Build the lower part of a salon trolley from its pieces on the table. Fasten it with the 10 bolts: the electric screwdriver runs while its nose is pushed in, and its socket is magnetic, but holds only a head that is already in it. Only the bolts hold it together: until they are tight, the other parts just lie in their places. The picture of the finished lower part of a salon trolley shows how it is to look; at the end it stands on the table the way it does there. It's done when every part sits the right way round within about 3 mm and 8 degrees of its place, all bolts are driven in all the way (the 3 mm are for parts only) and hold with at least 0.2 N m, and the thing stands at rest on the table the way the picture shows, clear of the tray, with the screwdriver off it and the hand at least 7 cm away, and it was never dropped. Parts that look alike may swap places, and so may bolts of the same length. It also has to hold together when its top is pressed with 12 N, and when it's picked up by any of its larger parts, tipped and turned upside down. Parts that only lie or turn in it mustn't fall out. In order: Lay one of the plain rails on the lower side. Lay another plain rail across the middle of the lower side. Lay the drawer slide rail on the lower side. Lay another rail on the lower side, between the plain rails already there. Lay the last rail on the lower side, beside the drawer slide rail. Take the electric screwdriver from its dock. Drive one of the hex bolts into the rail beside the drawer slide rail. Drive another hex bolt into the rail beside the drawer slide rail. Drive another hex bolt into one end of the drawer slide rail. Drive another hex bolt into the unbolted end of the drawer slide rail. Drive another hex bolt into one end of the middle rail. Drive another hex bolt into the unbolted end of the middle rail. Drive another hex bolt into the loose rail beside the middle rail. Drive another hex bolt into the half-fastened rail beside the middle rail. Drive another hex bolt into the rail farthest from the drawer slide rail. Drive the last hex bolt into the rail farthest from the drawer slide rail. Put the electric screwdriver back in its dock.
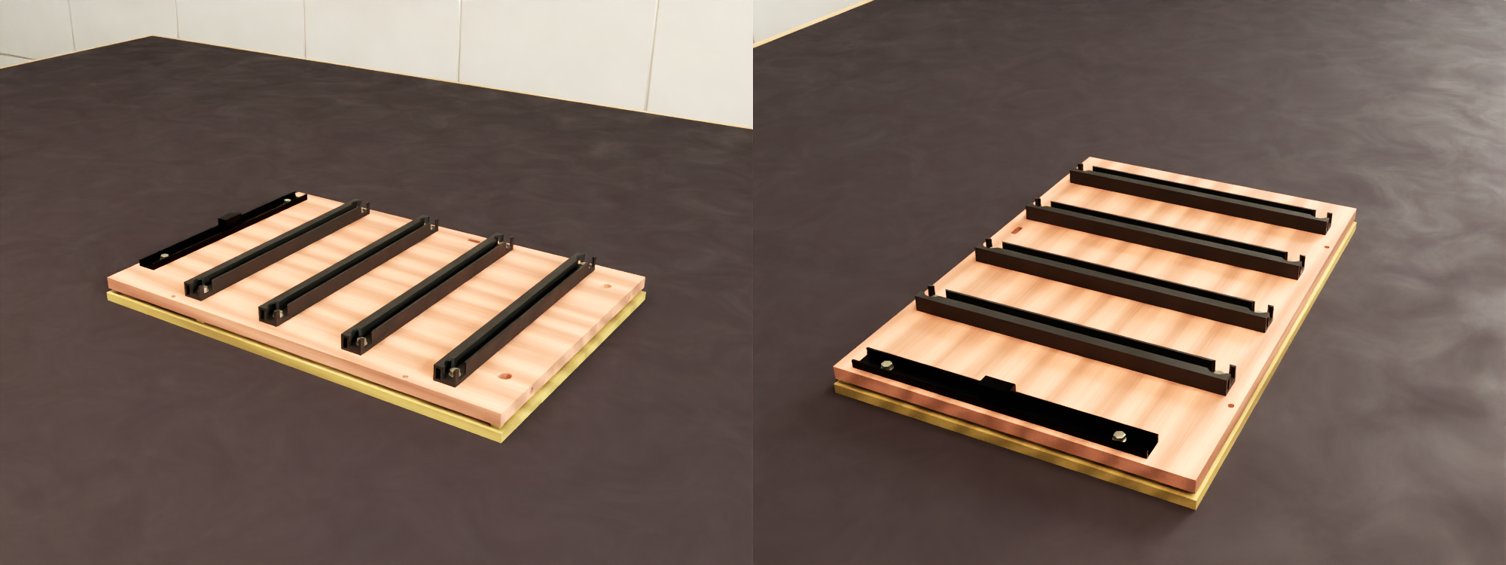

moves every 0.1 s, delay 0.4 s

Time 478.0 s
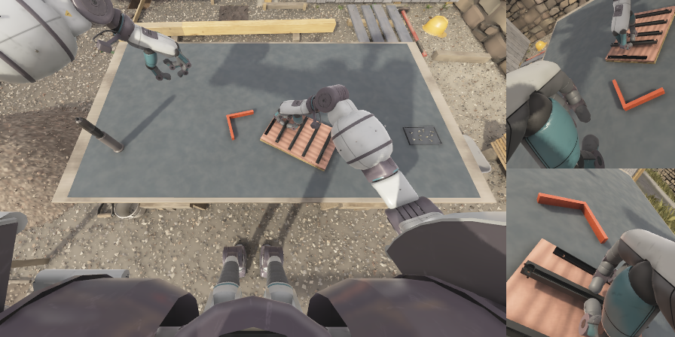C568 R538669373497600502415496553001t524543633i527573635m509556579e616627263 L431615386500600500406500465010t524464634i526420635m508446593e348551285 E500568

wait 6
Rt501504498
hold
hold
hold
hold
hold
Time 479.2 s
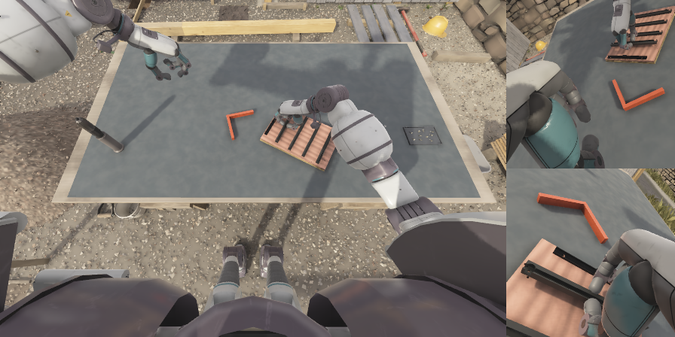C568 R538669373497600502415496553001t524543633i527573636m509556579e616627263 L431615386500600500406500465010t524464634i526420635m508446593e348551285 E500568

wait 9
Ri501495498
hold
hold
hold
hold
hold
hold
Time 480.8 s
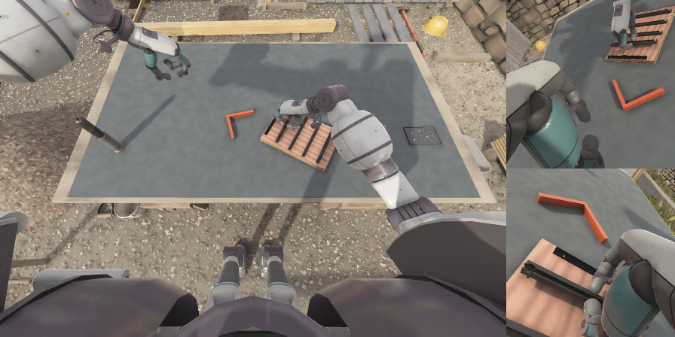C568 R538669373497600502415496553001t525542633i527572635m509556579e616627263 L431615386500600500406500465010t524464634i526420635m508446593e348551285 E500568

hold
hold
hold
hold
hold
hold
hold
hold
hold
hold
hold
hold
hold
hold
hold
hold
hold
Rt501504499
hold
hold
Rt501505498
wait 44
R501501500
R501503500500500501500
R501505501499501502500
R501507501499502502500
R501506501
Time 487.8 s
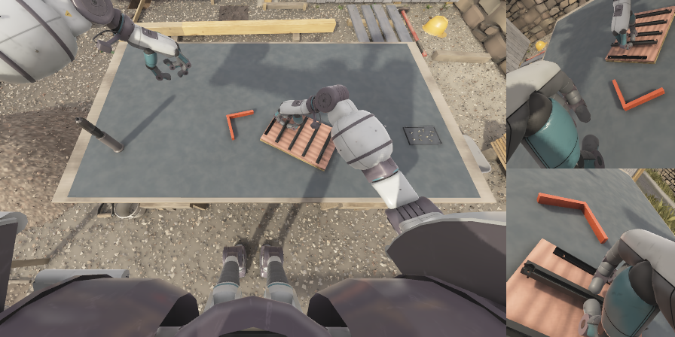C568 R538669373497600502415496553001t525542633i527572635m509556579e616627263 L431615386500600500406500465010t524464634i526420635m508446593e348551285 E500568

R500504501500501501500
R500502501
R500502499
R501502499
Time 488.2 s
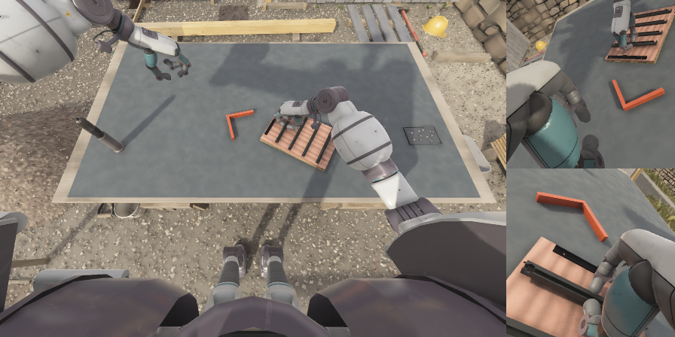C568 R539671374495600501416495554001t525542633i527572635m509556579e615628262 L431615386500600500406500465010t524464634i526420635m508446593e348551285 E500568

hold
hold
hold
hold
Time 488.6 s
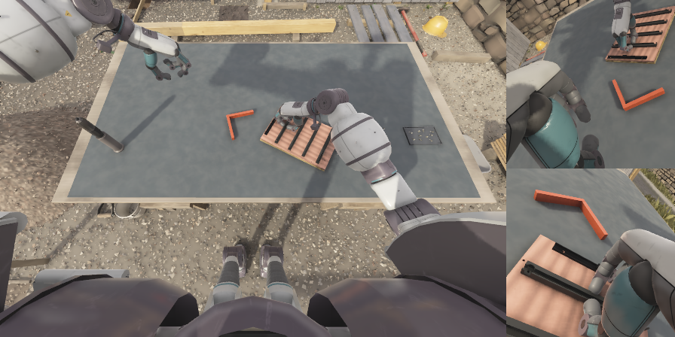C568 R539672374494600501417494555001t525542633i527572635m509556579e615628261 L431615386500600500406500465010t524464634i526420635m508446593e348551285 E500568

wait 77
Rt500505498
hold
hold
hold
hold
hold
hold
hold
hold
hold
hold
hold
hold
hold
hold
hold
hold
hold
Rt500502499i500498499
Rt500499500i500499500
Ri500501500
Rt500499500
Rt500499500i500501500
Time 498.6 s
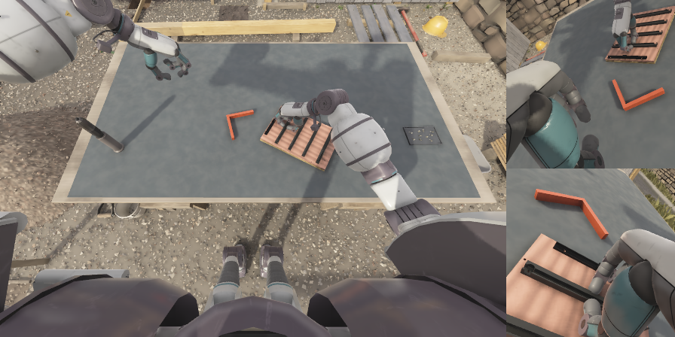C568 R539672374494600501417495555001t525542633i527572635m509556579e615628261 L431615386500600500406500465010t524464634i526420635m508446593e348551285 E500568

Rt500498500i500502500
Rt500497500i500503500
hold
Rt500499500i500503500m500499505
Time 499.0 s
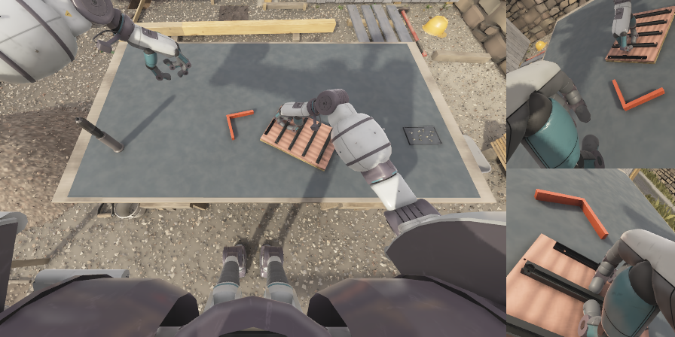C568 R539672374494600501416495555005t525540633i527574636m509556579e615628261 L431615386500600500406500465010t524464634i526420635m508446593e348551285 E500568

Rt500501500m500498509
Rm500498509
Rm500500507
Ri499500500m500500505
hold
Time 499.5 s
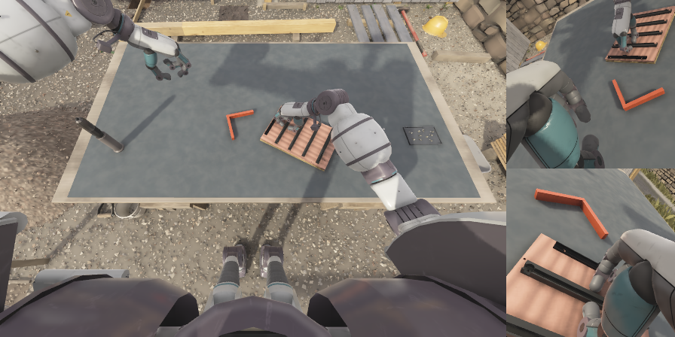C568 R539672374494600501416495555007t525538633i527578636m509555584e615628261 L431615386500600500406500465010t524464634i526420635m508446593e348551285 E500568

Rm500500502
hold
hold
hold
